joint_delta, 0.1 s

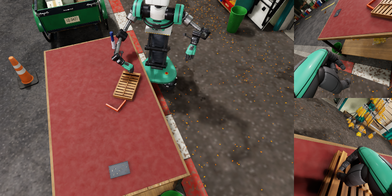R joints 63 24 -33 55 84 -86 -75, 614 -157 56, 1 13 -99, 6 99 13, 0, tips 16 37 125, 16 55 126, 6 44 65, -10 42 57, -21 41 52. L joints 54 61 -15 103 70 -88 7, 541 350 261, 0 -1 -100, -96 26 0, 14, tips 15 -26 124, 15 -67 126, 6 -43 75, -10 -40 66, -21 -39 59. Torso joints 204. Base. Camera 1896 303 1579, -55 -13 -83, -21 98 -2

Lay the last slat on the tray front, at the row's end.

R496499500499499503496501t501508498i501492497m500500500r500499500l501499501 Lt500500500i500500499m500500500r500500499l500500500 B500500500
